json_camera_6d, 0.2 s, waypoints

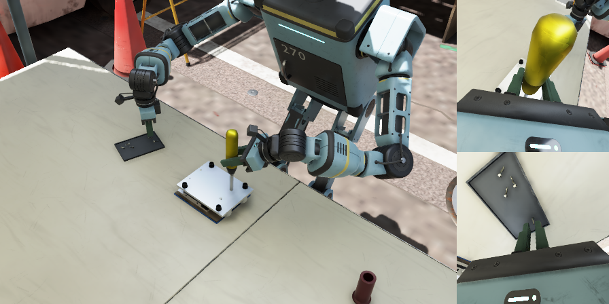R -270 -73 1724, 1 74 67, -23 -65 73, 11. L 0 17 1429, -81 17 57, 36 -62 70, 35. Base. Camera 1136, 0 -74 -67
{"right": {"position": [-0.270, -0.073, 1.724], "rotation": [-0.973, 0.158, -0.168, -0.231, -0.649, 0.725], "gripper": 0.011}, "left": {"position": [0.000, 0.017, 1.429], "rotation": [-0.466, -0.769, -0.437, 0.364, -0.617, 0.698], "gripper": 0.035}, "base": [0.000, 0.000, 0.000]}

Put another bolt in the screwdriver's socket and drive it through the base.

{"right": {"position": [-0.265, -0.077, 1.721], "rotation": [-0.973, 0.161, -0.166, -0.231, -0.650, 0.724], "gripper": 0.011}, "left": {"position": [0.001, 0.021, 1.432], "rotation": [-0.476, -0.767, -0.432, 0.365, -0.618, 0.696], "gripper": 0.025}, "base": [0.000, 0.000, 0.000]}
